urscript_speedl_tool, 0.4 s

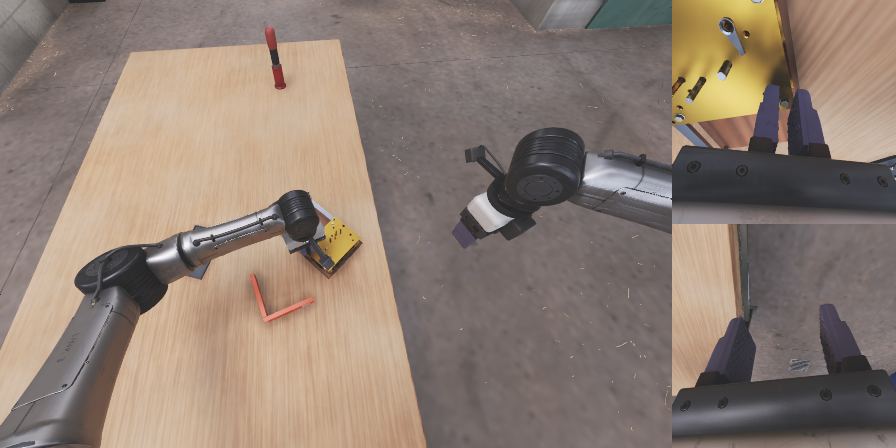R 261 432 217, 0 100 0, 90 0 43, 60. L -79 645 276, 0 100 0, -90 0 -43, 12. Base. Head 2 62. Camera 703, 0 88 47, 100 0 0

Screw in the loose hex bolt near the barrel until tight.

speedl(in_tool([0.000, 0.000, 0.000, 0.00, 0.00, 0.00]), a=5) # right
rq_move(93) # right
speedl(in_tool([0.000, -0.001, 0.001, 0.00, 0.01, -1.95]), a=5) # left
rq_move(221) # left
set_base([0.000, 0.000, 0.000])
set_head([0.00, 0.00])
